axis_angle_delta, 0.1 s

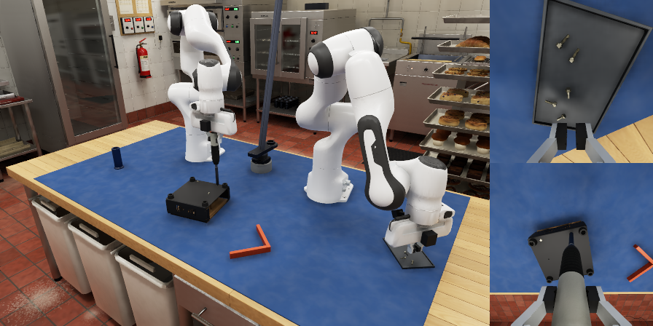R 346 30 267, 0 0 -100, 0 100 0, 30. L 278 755 45, 0 0 -100, -81 59 0, 9. Camera 1257 891 717, -72 -57 -40, -61 79 -3

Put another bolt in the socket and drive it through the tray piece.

right position: 0.0 0.0 -0.3; rotation: -1.00 -0.04 -0.06 0.2; gripper: 0.0
left gripper: 1.0
